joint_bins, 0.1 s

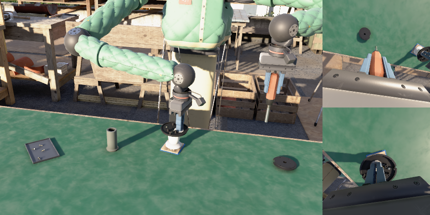R joints 65 25 -87 99 66 -86 0, 707 29 99, -1 0 -100, 96 -27 -1, 5. L joints 86 62 -93 114 85 -85 52, 701 340 284, 0 1 -100, 0 -100 -1, 29. Torso joints 779. Base. Camera 1753 144 668, -89 -16 -42, -19 98 3

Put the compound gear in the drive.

128 128 128 128 128 128 128 28 128 128 128 128 128 128 128 0 128 128 128 128
